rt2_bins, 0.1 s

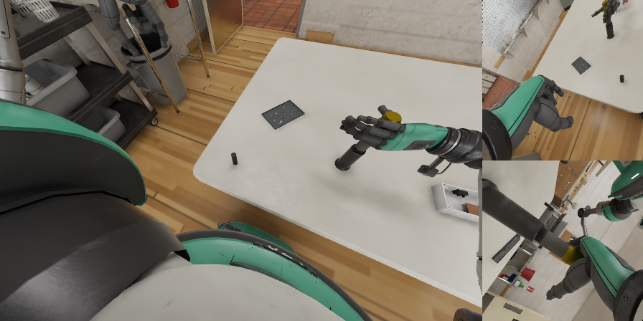R 514 -110 175, 64 77 -6, -77 64 -4, 96, tips 15 -12 123, 21 104 125, 4 106 126, -13 106 122, -28 103 103. L 400 411 317, 0 -1 -100, -77 64 0, 33, tips 15 -13 124, 15 -80 125, 6 -43 74, -10 -41 66, -21 -39 59. Base. Head 26 54. Camera 124 32 501, 41 25 -88, 43 -90 -6

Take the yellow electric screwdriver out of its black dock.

0 129 129 128 128 128 128 0 128 128 128 128 128 128 128 128 128 128 128 128 128 128 128 128 128 128 128 128 128 166 128 128 128 128 128 128 128 128 128 128 128 128 128 128 128 128 128 128 128 128
